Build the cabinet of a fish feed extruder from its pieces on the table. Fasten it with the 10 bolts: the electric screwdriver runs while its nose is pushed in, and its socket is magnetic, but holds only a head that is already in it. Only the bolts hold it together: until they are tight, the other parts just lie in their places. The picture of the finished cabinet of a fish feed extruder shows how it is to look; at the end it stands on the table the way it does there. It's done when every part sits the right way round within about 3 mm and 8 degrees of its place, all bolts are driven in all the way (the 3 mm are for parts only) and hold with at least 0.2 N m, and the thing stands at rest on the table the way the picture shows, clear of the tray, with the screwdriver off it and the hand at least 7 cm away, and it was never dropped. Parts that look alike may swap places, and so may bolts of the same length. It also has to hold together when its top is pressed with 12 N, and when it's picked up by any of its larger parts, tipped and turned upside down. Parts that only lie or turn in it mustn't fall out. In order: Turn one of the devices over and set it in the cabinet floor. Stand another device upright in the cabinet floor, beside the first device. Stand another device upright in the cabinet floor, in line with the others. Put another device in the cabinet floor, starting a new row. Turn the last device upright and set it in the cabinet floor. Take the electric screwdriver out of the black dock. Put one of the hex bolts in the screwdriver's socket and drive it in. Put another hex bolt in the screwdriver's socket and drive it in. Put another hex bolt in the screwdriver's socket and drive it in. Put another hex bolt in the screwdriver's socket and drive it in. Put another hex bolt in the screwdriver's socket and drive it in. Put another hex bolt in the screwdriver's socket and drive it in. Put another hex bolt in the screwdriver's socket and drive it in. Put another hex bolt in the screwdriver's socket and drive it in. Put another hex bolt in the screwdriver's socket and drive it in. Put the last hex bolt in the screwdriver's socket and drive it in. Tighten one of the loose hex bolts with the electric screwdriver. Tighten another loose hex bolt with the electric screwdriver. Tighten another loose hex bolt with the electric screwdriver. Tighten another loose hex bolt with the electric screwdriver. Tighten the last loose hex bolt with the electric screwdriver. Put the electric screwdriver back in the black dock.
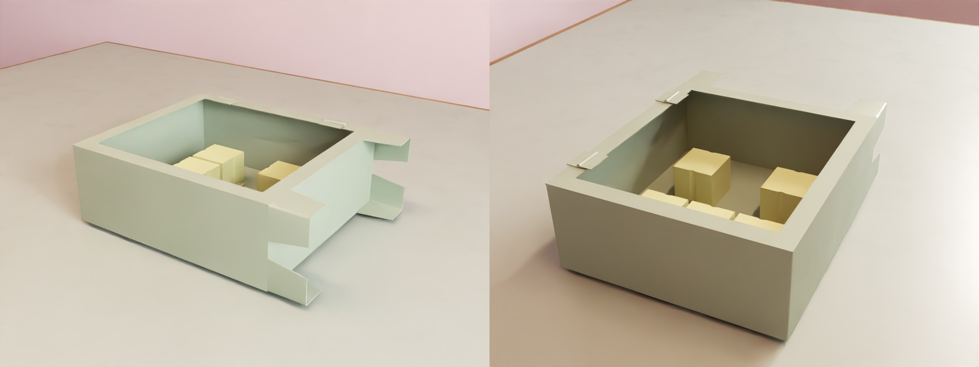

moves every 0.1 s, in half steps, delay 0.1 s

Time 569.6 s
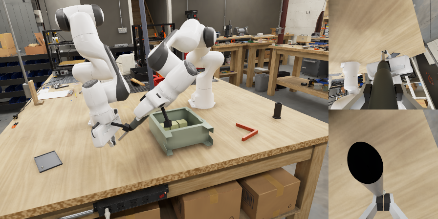C522 R439625460519598496476500403002e403491532 L474591453431571517459482410037e545523555

hold
L500498500
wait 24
L500500500498502501500
L499502498494508502500
L496504498485516504500
L492508496477524507500
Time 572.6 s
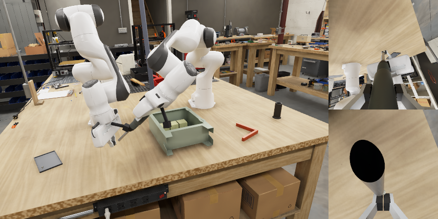C522 R439625460519598496476500403002e403491532 L473591453431571517456478413037e545523554

L489510496472528508500
L492512496475524508500
L494510500483516504500
R500498500 L496506501491508502500
L494502502
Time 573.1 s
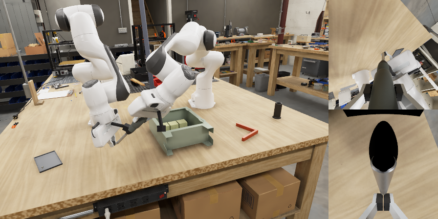C522 R439625460519598496476500403002e403491532 L471594452431571517441460430037e544526553

L497500500
L497500500
L500500500
L501502502
L503500503
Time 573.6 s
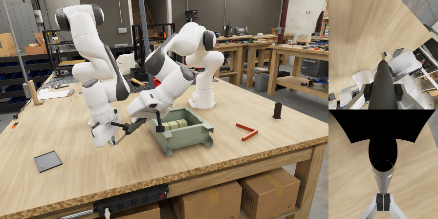C522 R439625460519598496476500403002e403491532 L470595452431571517441459430037e544526553

L501498504
L497496503
L496496498
L496500495
L502504496
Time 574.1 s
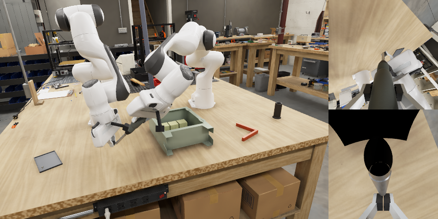C522 R439625460519598496476500403002e403491532 L470595453431571517441459430037e544525553

L503504500
L503500503
L497496503
L494496502
L496498498500502500500
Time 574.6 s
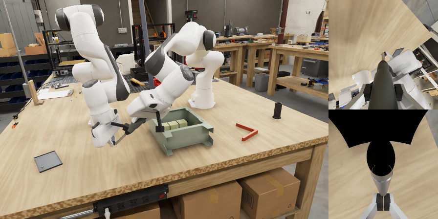C522 R439625460519598496476500403002e403491532 L470595453431571517441459430037e544526553

L499500496506498500500
L499502498514488498500
L498502501520478496500
L497502503522476495500e488496508
L497498500520478496500
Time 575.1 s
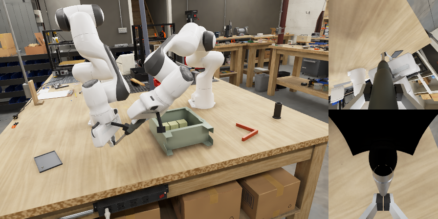C522 R439625460519598496476500403002e403491532 L470595453431570517448469420037e544527553

L496498501519480494500
L497498500515484496500
L497500500507492499500
hold
hold
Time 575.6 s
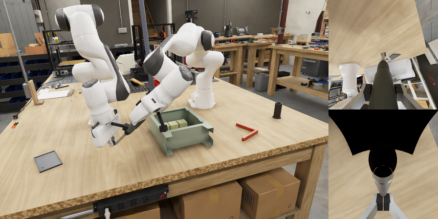C522 R439625460519598496476500403001e403491532 L470595453431570517459482411037e542527553

hold
hold
hold
hold
hold
hold
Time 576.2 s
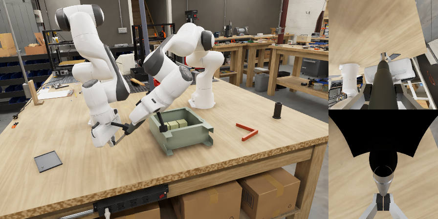C522 R439625460519598496476500403002e403491532 L469595453431570517459481411037e542527553

hold
R502500499500498500514
R502500499500498500507
hold
hold
hold
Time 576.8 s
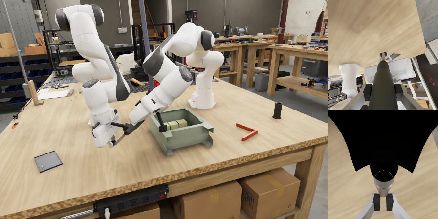C522 R439625460519598496477500403007e403491532 L469596453431571517459481411037e542527553

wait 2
L504492499
L510486499
L521474503499500498500
L532468510499500496500
L542458522498500488500
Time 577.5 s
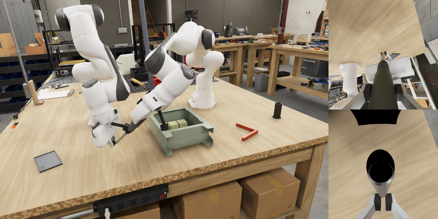C522 R439625460519598496477500403007e403491532 L471593453431571517459481411037e543524554

L551454541497500484500
R495500497500504500500 L552444555496500480500
R489500493501510502500 L559442563495500475500
R478500487503520500500 L562444570494502474500
R469500479506530500500 L566450575494502474500
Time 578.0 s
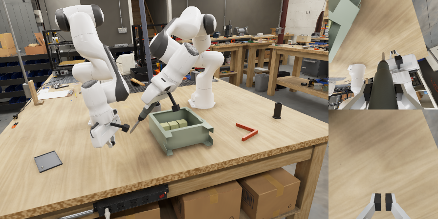C522 R438625459518598496474501404007e403491532 L484581464442581513457484411037e547505567

R453502469510544499500 L569454575495500473500
R445504460511554501503 L569456572495500473500
R434504456513562502500 L569462575495502473500
R431504459513566502500 L571470581497502471500
R425504467513568502500 L567480585497500471500
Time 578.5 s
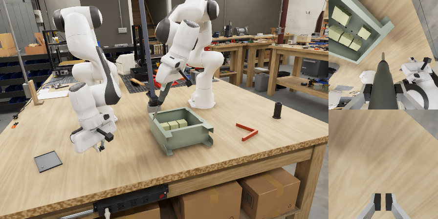C522 R426626451516599497436508423010e401493528 L502569483463593508454489412037e556489590

R421506478513566502500 L564488585494500471500
R416504485511566501500 L567500585494502471500
R416500490510566502500 L570508582494502471500
R416496497511566504505 L563518575495500473500
R419496503511566504503 L552526564496500477500
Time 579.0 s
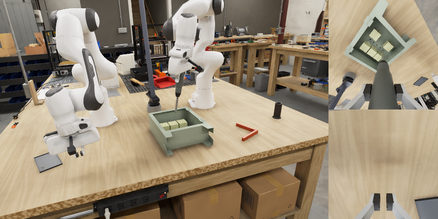C522 R404627445514599499404513477010e399494526 L520567506487599502451496413037e568482612

R419498506510568505500 L534546540499500483500
R421504509510568505500 L514564517
R421506512508566504500 L502572506
R421502512508566504500 L498562501
R419498513510566505500 L497544500
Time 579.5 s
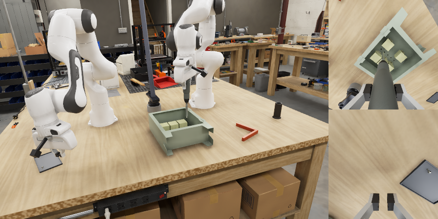C522 R383627447511599501409509540013e396494526 L528581515499600501451500413037e570481616

R422498516510566505500 L499528498
R425504519507564505500 L499512498
R432512521507562505505
R449526517505548503500
R467534510503530503500
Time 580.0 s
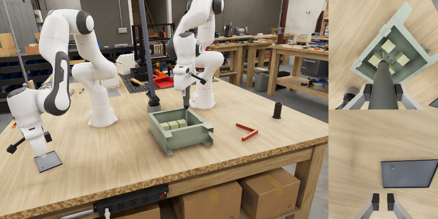C522 R363628451508600503448502586013e393495524 L527588515499600501451500413037e568482612

R484534506503514503500
R494526502
R502516499
hold
R500500500500500500503
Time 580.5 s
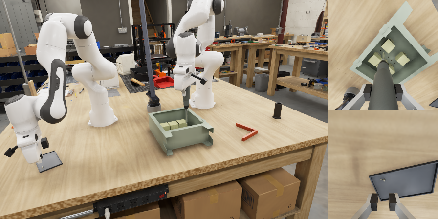C522 R358635453507600504461499592018e392499519 L527588515499600501451500413037e568482612

hold
hold
R500500500500500500494
hold
hold
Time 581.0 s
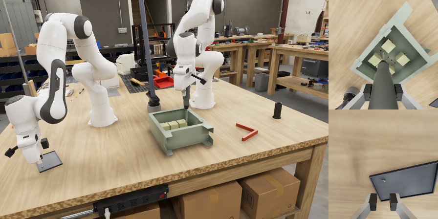C522 R358635453507600504461499592021e392499519 L527588515499600501451500413037e568482612

hold
hold
hold
hold
hold
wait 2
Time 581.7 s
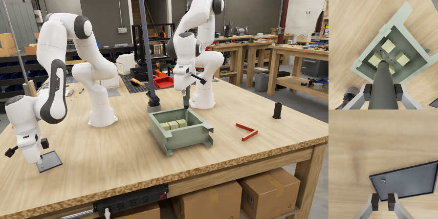C522 R358635453507600504461499592016e392499519 L527588515499600501451500413037e568482612

hold
hold
hold
hold
hold
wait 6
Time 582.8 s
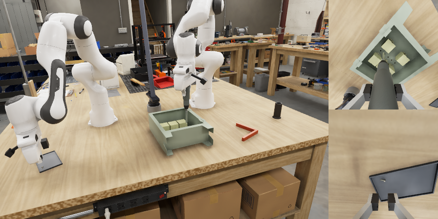C522 R358635453507600504461499592016e392499519 L527588515499600501451500413037e568482612

hold
hold
hold
hold
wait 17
R500504500 L500502500
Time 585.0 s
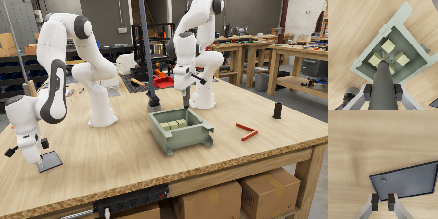C522 R358635453507600504461499592016e392499519 L527588515499600501451500413037e568482612

R504514502 L500512497
R507526502 L500522497
R506532500 L500530497
R502530499 L500534497
R500520500 L500536494
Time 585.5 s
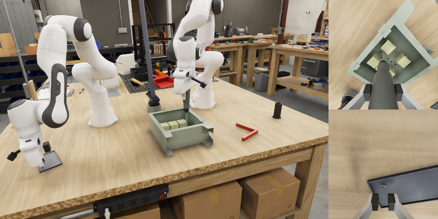C522 R359641453507600504461499592016e392502516 L527593514499600501451500413037e566482609

R500512500 L500532494
R502506499 L499524496
R501506502 L499516498
R500504500 L503510500
R500506500 L504506502
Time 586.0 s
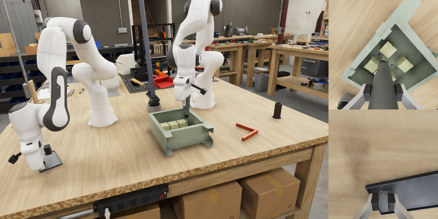C522 R359643453507600504462499592016e392504514 L527601513499600501451500413037e563483604

L500502503
R500504500 L496500501
R500502500 L497500497
L502500496
R500502500 L504500499
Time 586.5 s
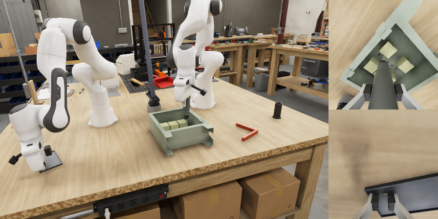C522 R360644453507600504461499592016e392504513 L527602513499600501451500413037e563483603

L504500502
R500502500 L500500506
R500500500498500501495
L498500501
L500502497
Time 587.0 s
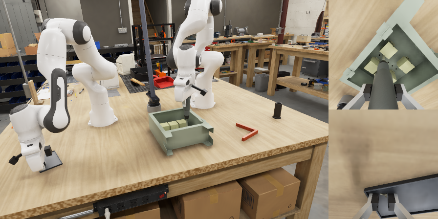C522 R360645453507600503462500592013e392505513 L527602514500600500451500413037e563483604

L502502496
hold
hold
R498498501 L500500500
R498492501
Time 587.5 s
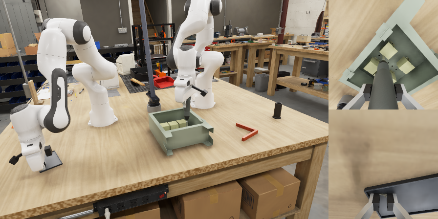C522 R360645453507600503461500592012e392504513 L528602513499600501451500413037e563483603

R501486504
R506486516
R508492525
R506502519
R503510510
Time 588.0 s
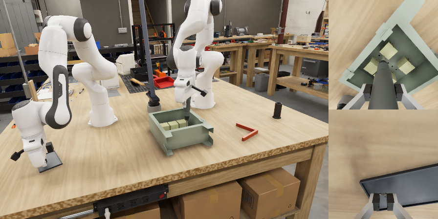C522 R360642456507600503462500592012e392502516 L528603513499600501451500413037e563483603

R501512504
R500510503
hold
R500502500500500500504
hold
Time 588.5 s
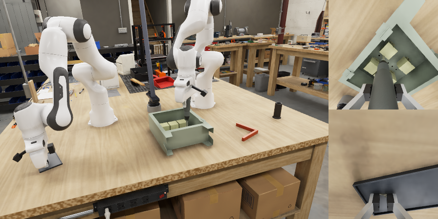C522 R361644457507600503461500592012e392503515 L528603513499600501451500413037e563483603

hold
hold
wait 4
R500498500
R500490500
R500484500500506500500
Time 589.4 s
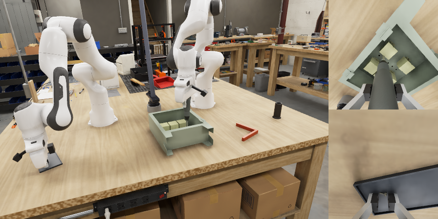C522 R361644457507600503461500592016e392503515 L528603513499600501451500413037e563483603

R500482500500520500500
R500484500500536500503
R497488497498550501500
R497492497498560501496
R499492496500566500500
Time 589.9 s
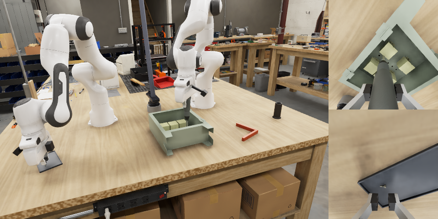C522 R360640457507600500491500600019e394500517 L528603513499600501451500413037e563483603

R499490496500568500494
R499490496499568498500
R497492497497568500500
R498492494497568500500
R499492496499566498500
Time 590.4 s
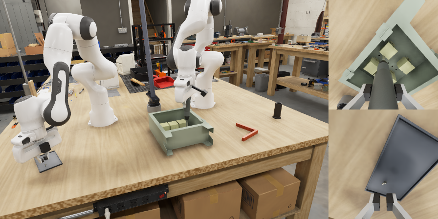C522 R360638456506600495552501585011e398500518 L528603513499600501451500413037e563483603

R497490497499564496500
R500492497499558496503
R500492497497548497500
R502494499499536498500
R498496501499524498495
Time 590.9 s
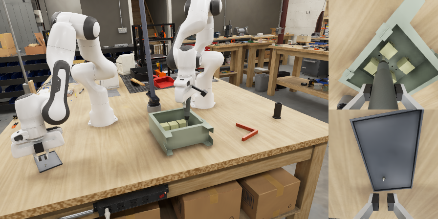C522 R360636455505599490589500546014e401499519 L528603513499600501451500413037e563483603

R500498500500512500500
R500498500500504500500
R502500499500500500504
hold
hold
hold
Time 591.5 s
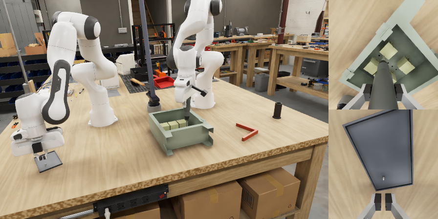C522 R360635455505599490592500538007e402499519 L528603513499600501451500413037e563483603

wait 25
L500500500
L500504500
L500506500
L498508501
L498508501
L500508500
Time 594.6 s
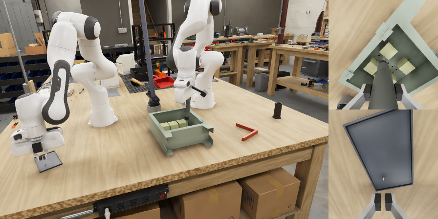C522 R360635455505599490592500538007e402499519 L527603513500600501451501413037e562484602

R500510497500502500500
R503522495
R503530495500502500500
R500528494 L500508500
R499524498
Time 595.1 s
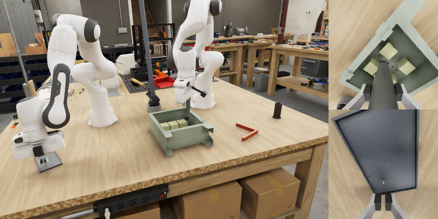C522 R360640454504599490593500537007e402502516 L527604513500600501451501413037e562484602

R503516500
R503510500
R500508500
hold
R498504501
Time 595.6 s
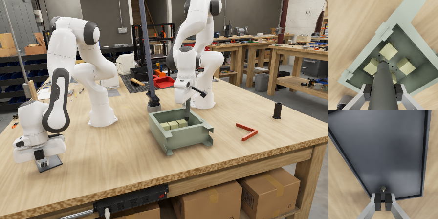C522 R360644454504599490593500537007e401505513 L527604513500600501451501413037e562484601

hold
R500504500
R500504500
R500504500
R500502500
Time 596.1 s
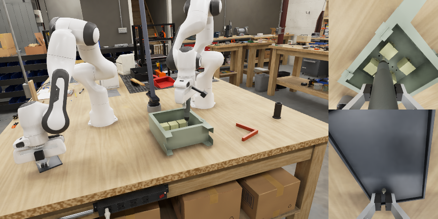C522 R360644454504599490593500537007e401505512 L527604513500600501451501413037e562484601

hold
R500502500 L498502501
R500502500500500500493 L498500501
L498498501
hold
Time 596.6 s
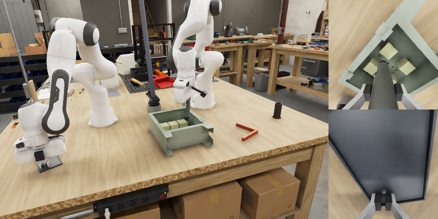C522 R360645454504599490593500537003e401506512 L527604513500600501451501413037e562484602

hold
hold
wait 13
R500496500
R500490500
R503474500500498500500
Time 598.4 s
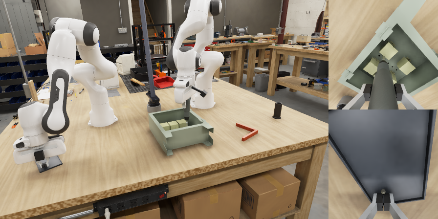C522 R360644454504599490593500537002e401505512 L527604513500600501451501413037e562484602

R507456499500496500500
R513448494500482500500
R524460488500460500500
R535478483497442500500
R543488479494434500500
